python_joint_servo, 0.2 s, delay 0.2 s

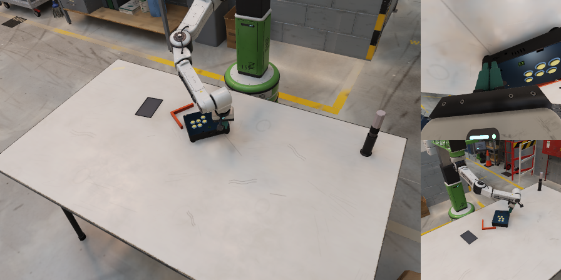R joints 6 75 -103 59 -90 86 24, 790 239 831, -24 -14 -96, 50 -87 0, 6. Torso joints 453. Base. Camera 1733 795 1897, -57 -39 -73, -48 87 -9
arm.servo_j([0.112, 1.309, -1.800, 1.031, -1.567, 1.497, 0.427])
arm.gripper.move(0.006)
torso.move(0.453)
base.move(0.000, 0.000, 0.000)

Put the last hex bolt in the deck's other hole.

arm.servo_j([0.110, 1.305, -1.801, 1.023, -1.569, 1.493, 0.421])
arm.gripper.move(0.004)
